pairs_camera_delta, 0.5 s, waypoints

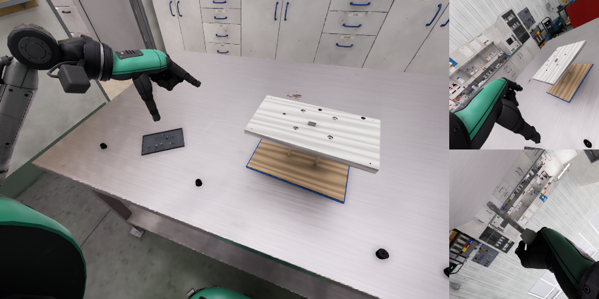R 641 42 139, 94 -32 11, -32 -75 58, 0, tips 35 63 103, 20 37 68, 5 36 69, -9 32 64, -21 30 62. L -105 -111 421, 34 47 82, -75 66 -6, 71, tips 15 12 123, 15 -104 124, 6 -44 74, -10 -40 66, -21 -39 60. Base. Head 22 39. Camera 488, -6 -66 -75

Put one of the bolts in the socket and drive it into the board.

R: position x=-73 y=-62 z=+49 rotation rx=+5.4 ry=-0.7 rz=-8.1 thumb thumb_x=-1 thumb_y=+2 thumb_z=-1 index index_x=+0 index_y=+8 index_z=-9 middle middle_x=+0 middle_y=+6 middle_z=-12 ring ring_x=+0 ring_y=+10 ring_z=-13 little little_x=+0 little_y=+9 little_z=-14 | L: position x=+0 y=+0 z=+0 rotation rx=+0.0 ry=+0.1 rz=+0.0 grip=-1 thumb thumb_x=+0 thumb_y=+0 thumb_z=+0 index index_x=+0 index_y=-2 index_z=+0 middle middle_x=+0 middle_y=+0 middle_z=+0 ring ring_x=+1 ring_y=+0 ring_z=+0 little little_x=+1 little_y=+0 little_z=+0 | base forward=+0 left=+0 turn_left=+0.0
